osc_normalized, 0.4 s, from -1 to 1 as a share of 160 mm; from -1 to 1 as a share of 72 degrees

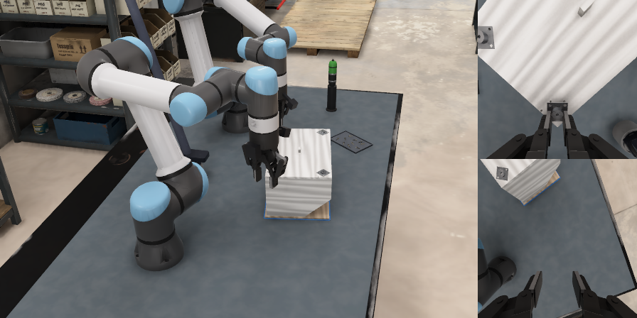R 400 -400 321, 0 0 -100, 91 -42 0, 45. L 302 120 199, 0 0 -100, -57 -82 0, 16. Camera 736 -1582 1143, -28 80 -53, 95 29 -6

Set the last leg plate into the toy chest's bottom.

[0.000, 0.000, 0.000, 0.000, 0.000, 0.000, -0.06, -0.004, 0.004, -0.047, 0.000, 0.001, 0.007, 0.80]
